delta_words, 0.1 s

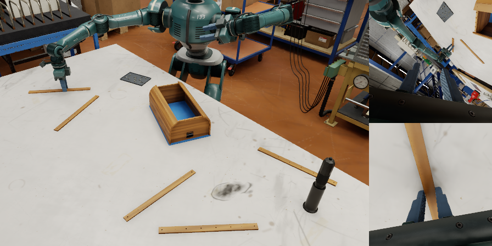R -613 809 1367, 0 100 -1, -15 1 99, 20. L 91 456 1232, -80 36 48, -27 50 -82, 40. Base. Camera 1586, 1 60 80, 100 -1 0

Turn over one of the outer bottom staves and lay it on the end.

R right 4 up 18 tipaway 0 close 1 L right 0
